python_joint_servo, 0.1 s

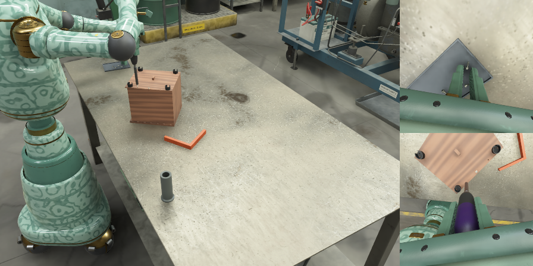R joints 96 46 -75 117 143 -129 99, 408 -189 1112, 1 0 -100, 34 -94 0, 30. L joints 50 38 -48 51 84 -91 58, 527 420 778, 0 0 -100, 45 -89 0, 13. Torso joints 365. Base. Camera 7 -1523 1711, 37 71 -59, 88 -47 -1
right.servo_j([1.668, 0.804, -1.310, 2.050, 2.497, -2.256, 1.720])
right.gripper.move(0.030)
left.servo_j([0.873, 0.665, -0.842, 0.898, 1.467, -1.580, 1.012])
left.gripper.move(0.013)
torso.move(0.365)
base.move(0.000, 0.000, 0.000)

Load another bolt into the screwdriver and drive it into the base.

right.servo_j([1.655, 0.804, -1.310, 2.052, 2.481, -2.250, 1.716])
right.gripper.move(0.000)
